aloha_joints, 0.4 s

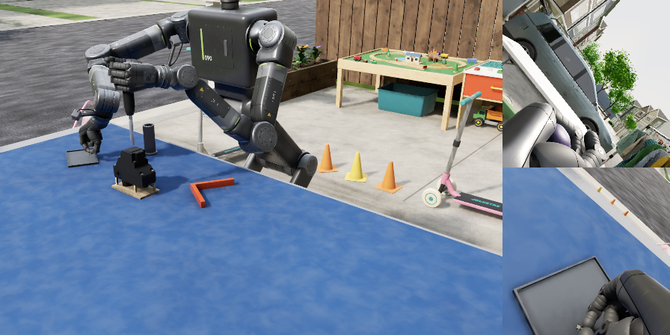R joints 74 26 -93 85 57 -108 150, 488 -197 782, 0 4 -100, 1 -100 -4, 0, tips 18 40 106, 19 53 108, 7 43 69, -10 41 62, -21 40 55. L joints 32 12 -18 114 4 -39 105, 590 83 1131, 58 -80 11, -79 -59 -13, 0, tips 35 -63 103, 20 -36 69, 6 -35 69, -9 -31 64, -22 -33 58. Torso joints 272. Base. Camera 1397 1328 1423, -69 -62 -38, -66 75 0
[0.563, 0.215, -0.318, 1.995, 0.070, -0.674, 1.824, 0.00, 0.035, -0.063, 0.103, 0.020, -0.036, 0.069, 0.006, -0.035, 0.069, -0.009, -0.031, 0.064, -0.022, -0.033, 0.058, 1.299, 0.457, -1.618, 1.492, 0.989, -1.892, 2.612, 0.00, 0.018, 0.040, 0.106, 0.019, 0.053, 0.108, 0.007, 0.043, 0.069, -0.010, 0.041, 0.062, -0.021, 0.040, 0.055, 0.272, 0.000, 0.000, 0.000]

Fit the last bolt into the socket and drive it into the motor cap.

[0.596, 0.212, -0.319, 2.002, 0.081, -0.717, 1.819, 0.00, 0.035, -0.066, 0.102, 0.022, -0.046, 0.056, 0.006, -0.044, 0.060, -0.009, -0.041, 0.054, -0.022, -0.040, 0.048, 1.333, 0.565, -1.559, 1.668, 0.987, -1.853, 2.585, 0.00, 0.018, 0.041, 0.106, 0.020, 0.051, 0.106, 0.007, 0.043, 0.069, -0.010, 0.041, 0.062, -0.021, 0.040, 0.055, 0.272, 0.000, 0.000, 0.000]
